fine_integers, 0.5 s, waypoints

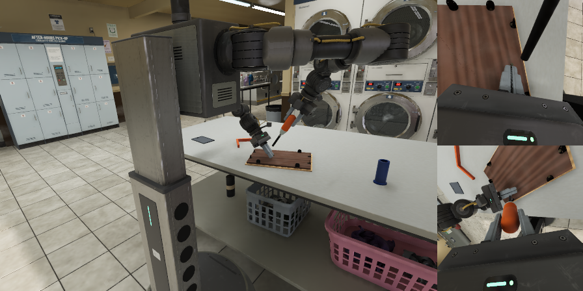R 466 -208 238, 0 53 -85, -6 -85 -53, 34. L 473 -112 48, 0 -65 -76, -100 -1 0, 2. Base. Camera -520 -654 492, 70 63 -32, 66 -75 -5
46590,-20808,23777,-25855,812,244,3382,47276,-11153,4760,18123,-18014,6735,172,0,0,0

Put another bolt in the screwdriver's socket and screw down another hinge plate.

45451,-18578,22098,-25062,2240,748,2415,46088,-7121,7663,18072,-18020,6741,36,10,1,2
